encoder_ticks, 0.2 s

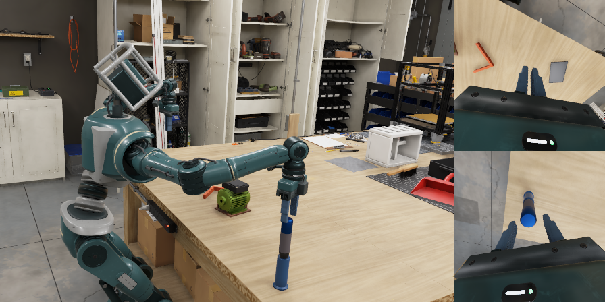R joints 125 83 -108 68 -92 107 -135, 373 -631 248, 1 0 -100, 88 48 1, 54. L joints 107 72 -79 113 -74 113 -126, 368 343 288, 0 1 -100, -18 98 1, 8. Torso joints 324. Base. Camera -413 -1606 795, 48 83 -28, 87 -48 6
3474,2989,817,2822,999,3266,517,54,3262,2870,1150,3328,1205,3331,619,8,324,0,0,2048

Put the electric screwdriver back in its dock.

3540,2966,783,2797,998,3301,507,54,3261,2871,1149,3330,1204,3330,620,9,325,0,0,2048
